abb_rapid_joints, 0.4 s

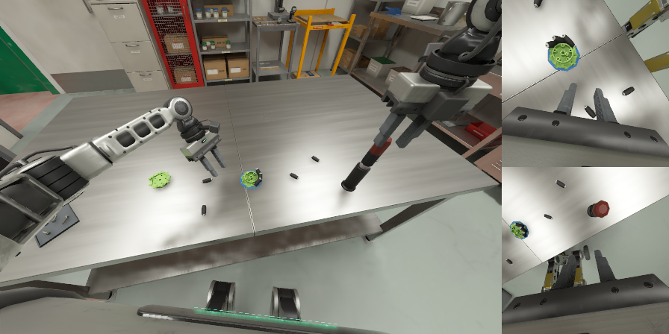R joints 106 59 -92 110 -78 99 -129, 405 -259 269, 0 0 -100, 0 -100 0, 34. L joints 54 37 -57 81 91 -89 98, 454 144 74, -23 -45 -86, -88 47 -1, 34. Torso joints 390. Base. Head 5 50. Camera 117 7 498, 64 6 -77, 9 -100 0
T_ROB_R: MoveAbsJ [106.2,59.5,-91.6,109.9,-78.1,98.9,-128.8], vmax, fine, tool0;
T_ROB_R: g_MoveTo 34.5;
T_ROB_L: MoveAbsJ [53.7,37.0,-57.2,81.2,90.7,-89.3,97.8], vmax, fine, tool0;
T_ROB_L: g_MoveTo 33.5;
Set_torso [389.6];
Set_base [0.0,0.0,0.0];
Set_head [5.0,50.1];

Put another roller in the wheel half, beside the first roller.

T_ROB_R: MoveAbsJ [106.2,59.5,-91.6,109.9,-78.1,99.0,-128.8], vmax, fine, tool0;
T_ROB_L: MoveAbsJ [37.2,52.3,-46.4,95.0,95.1,-67.7,118.9], vmax, fine, tool0;
